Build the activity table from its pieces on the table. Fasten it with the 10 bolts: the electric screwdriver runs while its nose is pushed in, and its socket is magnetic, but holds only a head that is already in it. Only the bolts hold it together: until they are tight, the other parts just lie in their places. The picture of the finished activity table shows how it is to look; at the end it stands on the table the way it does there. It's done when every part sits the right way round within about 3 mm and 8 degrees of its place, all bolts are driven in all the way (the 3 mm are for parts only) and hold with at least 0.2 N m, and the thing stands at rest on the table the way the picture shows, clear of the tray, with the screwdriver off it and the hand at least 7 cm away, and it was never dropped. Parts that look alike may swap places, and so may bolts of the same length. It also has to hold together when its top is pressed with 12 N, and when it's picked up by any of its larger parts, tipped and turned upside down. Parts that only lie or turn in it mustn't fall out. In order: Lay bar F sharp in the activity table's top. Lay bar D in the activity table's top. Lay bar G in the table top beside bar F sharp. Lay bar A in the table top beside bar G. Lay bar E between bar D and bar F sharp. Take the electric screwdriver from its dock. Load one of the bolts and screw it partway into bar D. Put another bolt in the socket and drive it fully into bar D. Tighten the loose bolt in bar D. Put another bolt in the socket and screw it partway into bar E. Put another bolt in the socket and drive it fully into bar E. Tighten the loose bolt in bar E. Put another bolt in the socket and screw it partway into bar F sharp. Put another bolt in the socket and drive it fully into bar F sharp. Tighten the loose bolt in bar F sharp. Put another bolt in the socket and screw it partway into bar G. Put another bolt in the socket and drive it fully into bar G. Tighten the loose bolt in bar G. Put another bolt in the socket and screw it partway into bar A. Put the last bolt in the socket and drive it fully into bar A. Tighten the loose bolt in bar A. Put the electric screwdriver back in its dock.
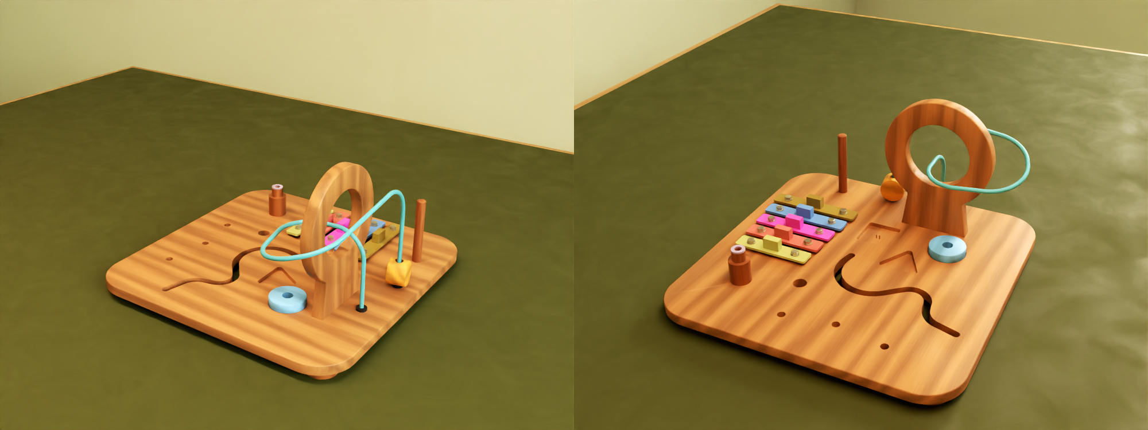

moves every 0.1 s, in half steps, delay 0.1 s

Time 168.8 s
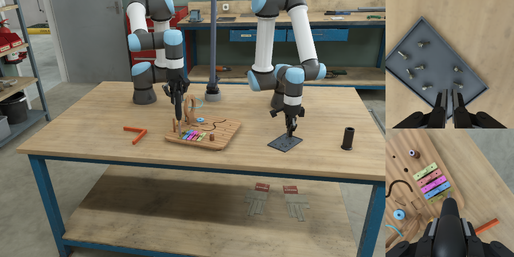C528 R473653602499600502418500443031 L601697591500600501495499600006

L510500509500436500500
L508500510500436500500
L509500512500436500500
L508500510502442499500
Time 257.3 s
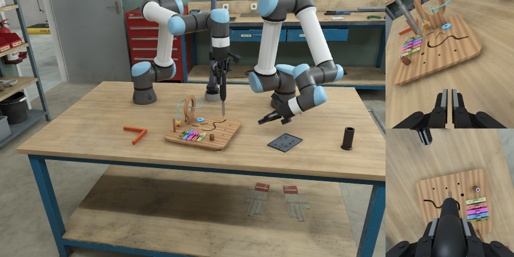C528 R520637615501600500437501422031 L572686602428562531562537569006

R397522510498522501500 L543512482451534471500
R402522510501520502500 L543512482455536470500
R405522509501520502500 L541512483457540469500
R415520507501518502500 L541512483461542467500
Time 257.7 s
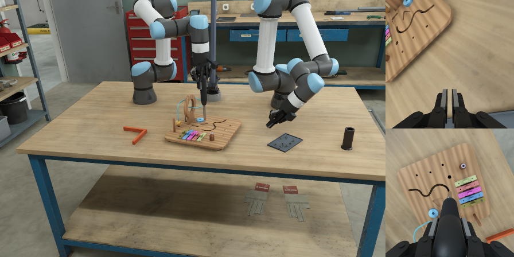C528 R501642617501600499427500432031 L581688599446581524581542541006

R432516507501514502500 L543512482464544464500
R453514504501510502500 L543512482467544463500
R467510503500508500500 L541512483470544464500
R477510502 L535512485476540468500
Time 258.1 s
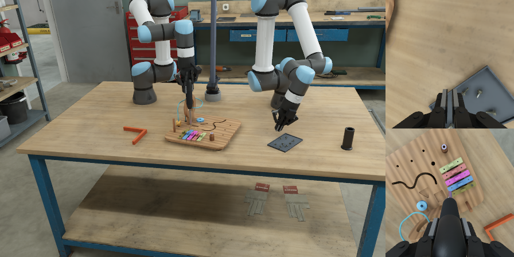C528 R485646618501600499420500441031 L590691595474596513596526502006

R485510501500504500500 L528512488483534472500
R489512500 L520514491487526477500
R494510500 L517516494492518484500
R498506501 L509516497496512489500
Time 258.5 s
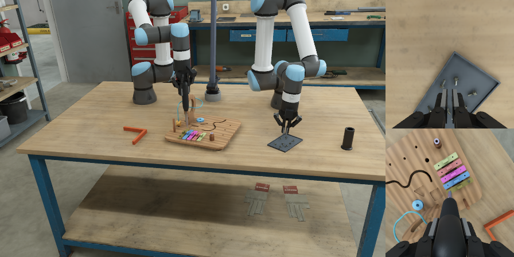C528 R481649619501600499418500443031 L596694592495600503597506474006

L504514499
L500508500
R500498500
L500500500
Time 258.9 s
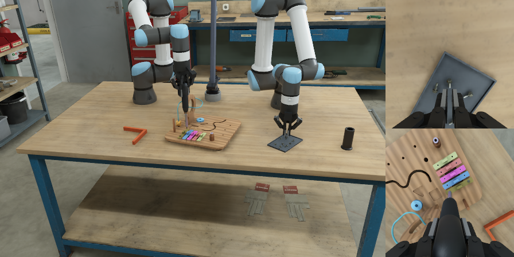C528 R481650619501600499418500443031 L598697592500600502595501469006

hold
hold
hold
hold
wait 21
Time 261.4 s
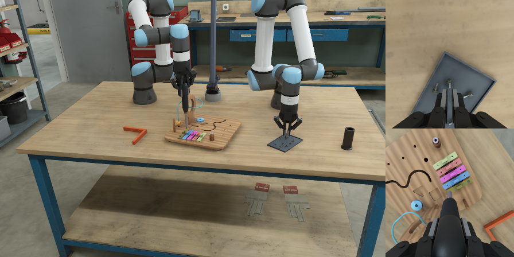C528 R481650619501600499418500443031 L598697592500600501595500469006

hold
hold
hold
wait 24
R500502500 L500504500
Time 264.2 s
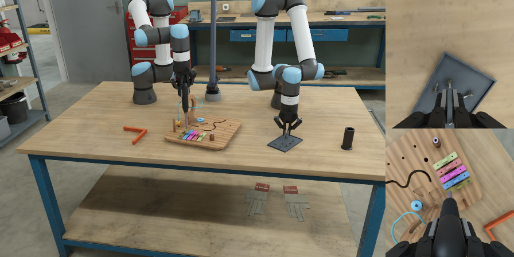C528 R481650619501600499418500443031 L598697592500600501595500469006

R500506500 L499510498498498501500
R500506500 L499512498
R500504500 L499512498500498500500
R500504500 L500510500
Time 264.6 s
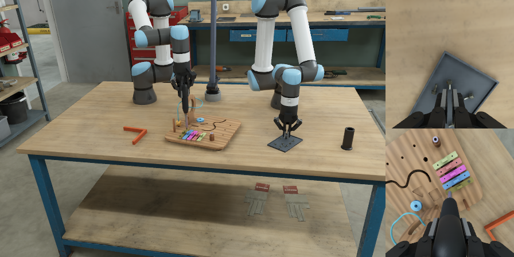C528 R481652619501600499418500443031 L598699591500600501596500470006

R499504498 L501510502
R499502498 L501508502
L500506500
R500500500 L500504500
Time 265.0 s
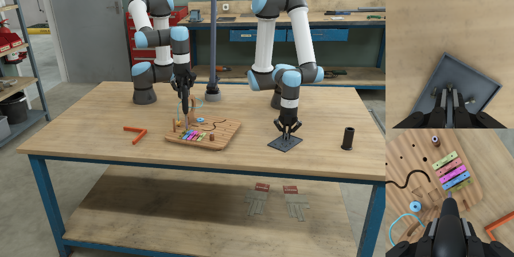C528 R481653619501600499418500443031 L598701592500600501596500471006

hold
L500502500
hold
hold
